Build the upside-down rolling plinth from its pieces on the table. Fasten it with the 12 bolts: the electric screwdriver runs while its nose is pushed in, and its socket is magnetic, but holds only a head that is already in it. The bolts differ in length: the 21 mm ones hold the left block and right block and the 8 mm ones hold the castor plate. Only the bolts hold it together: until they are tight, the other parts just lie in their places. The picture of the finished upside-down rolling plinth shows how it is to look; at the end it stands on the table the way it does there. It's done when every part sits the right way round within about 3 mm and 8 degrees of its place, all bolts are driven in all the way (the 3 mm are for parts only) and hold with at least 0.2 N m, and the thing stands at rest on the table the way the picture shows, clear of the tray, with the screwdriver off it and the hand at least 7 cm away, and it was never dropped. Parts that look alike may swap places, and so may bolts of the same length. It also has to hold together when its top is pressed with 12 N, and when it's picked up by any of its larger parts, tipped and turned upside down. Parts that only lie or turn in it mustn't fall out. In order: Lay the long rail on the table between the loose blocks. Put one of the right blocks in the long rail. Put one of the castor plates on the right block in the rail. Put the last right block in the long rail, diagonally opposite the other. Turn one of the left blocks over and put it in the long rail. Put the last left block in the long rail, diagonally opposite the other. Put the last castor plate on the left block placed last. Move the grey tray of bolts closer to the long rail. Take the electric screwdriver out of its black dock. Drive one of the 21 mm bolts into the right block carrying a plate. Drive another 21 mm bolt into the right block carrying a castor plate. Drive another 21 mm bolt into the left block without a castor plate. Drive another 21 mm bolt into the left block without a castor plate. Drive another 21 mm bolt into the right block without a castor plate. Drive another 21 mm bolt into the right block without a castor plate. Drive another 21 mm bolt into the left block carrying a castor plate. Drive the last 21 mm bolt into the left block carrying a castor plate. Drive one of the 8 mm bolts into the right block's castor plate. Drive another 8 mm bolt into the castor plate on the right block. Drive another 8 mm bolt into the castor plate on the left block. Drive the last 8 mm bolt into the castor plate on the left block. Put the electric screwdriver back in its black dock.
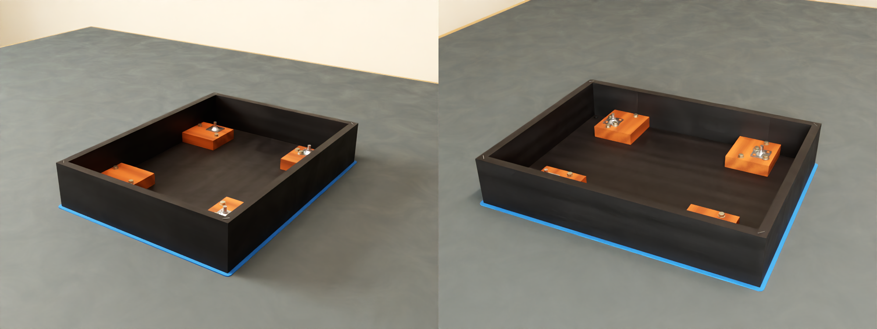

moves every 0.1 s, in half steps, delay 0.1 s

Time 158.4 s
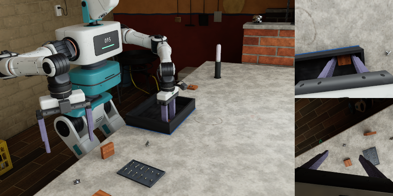C522 R433620450500600499590500543128e373561497 L519654549502600501451501413062e513575623

R498538501500500500460 L503446501
R498554501500500500460 L506436510
R501568502499500498460 L507436524500500500504
R501574502499500498460 L514446541
R499574498500500500460 L521462557500502500500
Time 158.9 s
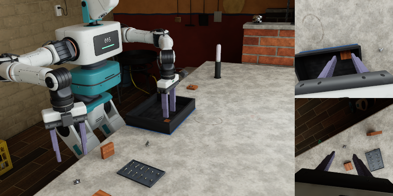C522 R433634451500600499590500543052e372564497 L520638552502600500451501413062e519566629

R499566498500500500473 L526478575
R501552502 L529488587
R501536502 L531496592503502501500
R503522501 L533502596
R502512499 L534504598
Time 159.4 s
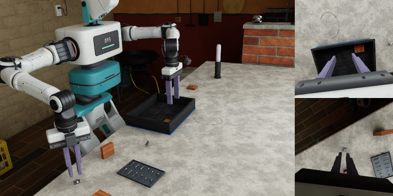C522 R432649451500600499590500543018e374566496 L528634575503600500449501414066e531563653

L536502597501502502505
L536502597
L536506597501502502503
L535504595
L534500593503500501504
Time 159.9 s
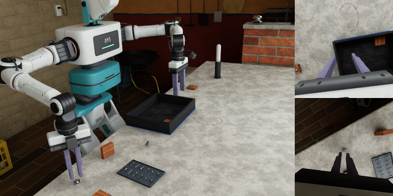C522 R433650450500600499590500543018e374566496 L538635602502600499448501415071e534564680

L534498593503502501500
L533502596503502501503e484496585
L533502596
L533498596500502500503
L536496597
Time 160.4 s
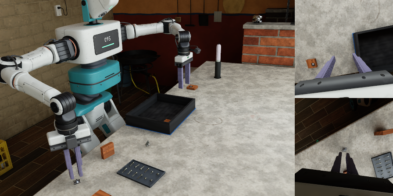C522 R433650451500600499590500543018e374565496 L547635628502600500447501415073e528564704

L540496595
L542498596
L542500598503502501500
L535502595
L530506589502502499503
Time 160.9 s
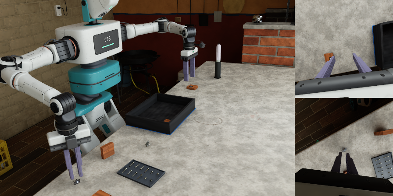C522 R433650450500600499590500543018e374565496 L558634655501600500445501416073e519565722

L524518576
L521530557
L514540538
L507546521
L503540510
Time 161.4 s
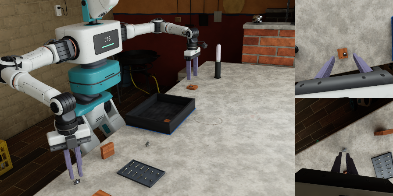C522 R433650450500600499590500543018e374565496 L564641672502600501445501417076e513568728

L502528503
L500514500
hold
hold
hold
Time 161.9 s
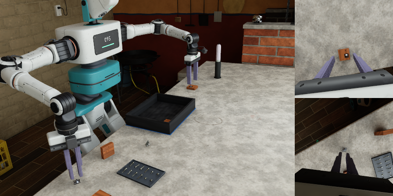C522 R433650450500600499590500543018e374565496 L564647673502600501445502417076e514568728

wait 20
R498504501
R497508504
R497516506
R497520506
R498522505
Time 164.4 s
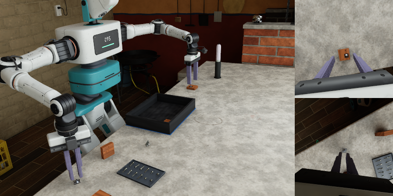C522 R432652451500600499590500543018e374565496 L564647673502600501445502417076e514568728

R500520504
R501514502
R500510500
hold
R500502500
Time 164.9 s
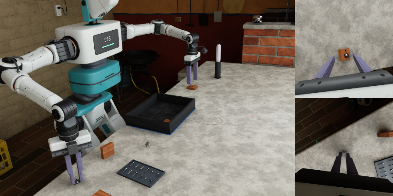C522 R432656452500600499590500543018e374566496 L564647673502600501445502417076e514568728

R500500500500500500482
hold
hold
hold
hold
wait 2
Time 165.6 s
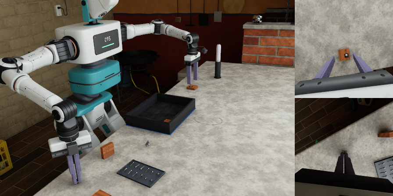C522 R432656452500600499590500543004e374566496 L564647673502600501445502417076e514568728

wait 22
R500494500
R500486500
R500470500
R500450500
R504436503500502500500
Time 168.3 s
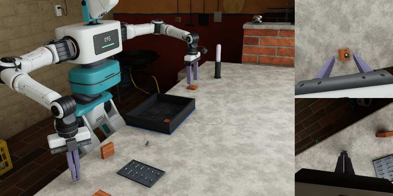C522 R432650452501600499590500543004e373565497 L564647673502600501445502417076e514568728

R507430508500508500500
R515438514500520500500
R523452524503530501500
R530470533503540501500
R540488542500550500500
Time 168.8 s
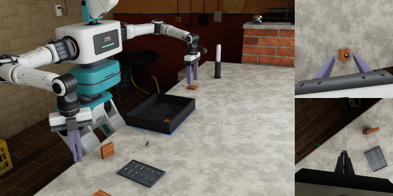C522 R437635457500600499598500522004e372564497 L564647673502600501445502417076e514568728

R544496546500558500500
R545498548502562499500
R545500551502562499500e522488494
R544500553500562500500
R544500553500562500500
